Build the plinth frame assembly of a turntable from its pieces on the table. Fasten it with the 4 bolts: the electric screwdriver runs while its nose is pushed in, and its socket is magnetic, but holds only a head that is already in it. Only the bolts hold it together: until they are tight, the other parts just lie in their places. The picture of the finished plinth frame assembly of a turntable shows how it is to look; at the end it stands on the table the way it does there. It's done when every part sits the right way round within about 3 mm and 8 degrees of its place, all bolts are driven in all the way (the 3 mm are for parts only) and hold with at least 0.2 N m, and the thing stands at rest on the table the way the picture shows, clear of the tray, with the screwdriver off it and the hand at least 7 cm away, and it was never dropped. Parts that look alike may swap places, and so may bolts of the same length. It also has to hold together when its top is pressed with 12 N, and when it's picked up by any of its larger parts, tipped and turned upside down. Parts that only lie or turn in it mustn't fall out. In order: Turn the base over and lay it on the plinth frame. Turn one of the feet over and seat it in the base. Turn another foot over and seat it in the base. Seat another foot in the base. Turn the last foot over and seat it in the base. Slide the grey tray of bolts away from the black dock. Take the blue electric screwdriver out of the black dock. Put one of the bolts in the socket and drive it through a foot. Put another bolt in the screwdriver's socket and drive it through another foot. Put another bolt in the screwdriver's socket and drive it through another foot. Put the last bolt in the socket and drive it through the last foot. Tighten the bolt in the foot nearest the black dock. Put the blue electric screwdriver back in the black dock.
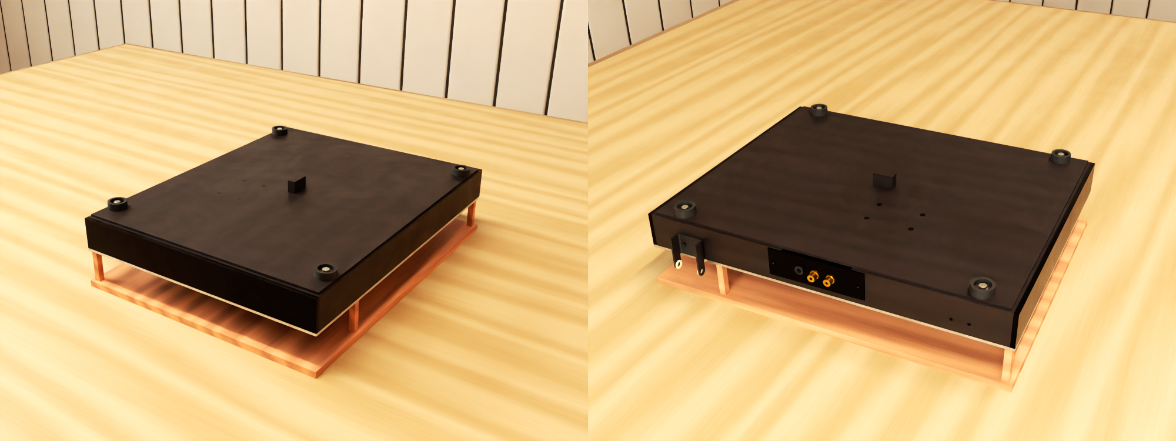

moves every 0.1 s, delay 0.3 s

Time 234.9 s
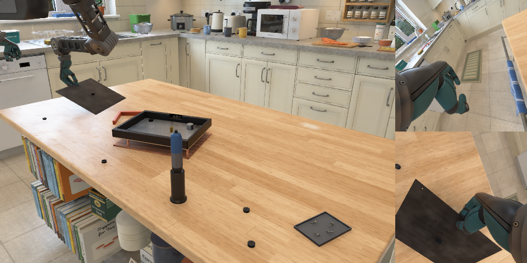C522 R334603672570570486432572514000t516544622i521556625m504556625r487555623e390542628 L243576701501600503479503402015t517475607i517432607m506457574r490459566e175510611

R496518501500500498500
R496514501500500498500
R497510500
R498505500
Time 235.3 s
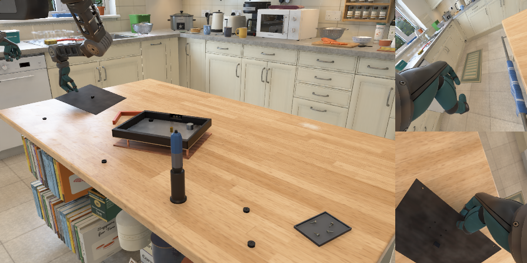C522 R331612673574566485436575513000t516544622i521556625m504557625r487556623e383543629 L243576701501600503479503402015t517475607i517432607m506457574r490459566e175510611

hold
hold
R500500500
hold
